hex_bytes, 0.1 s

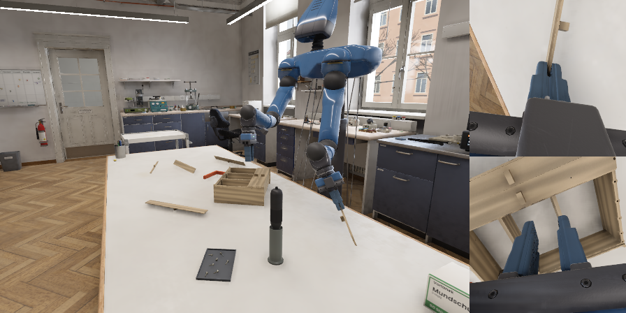R 64 319 1298, 1 99 -15, -38 -14 -91, 26. L 384 424 955, 32 85 -41, -88 43 19, 4. Base. Camera 501, 0 23 97, 100 2 0

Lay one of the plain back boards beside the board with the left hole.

8048127EF7F3822821BA17F28107EF7E17FA7F8FFD800800800
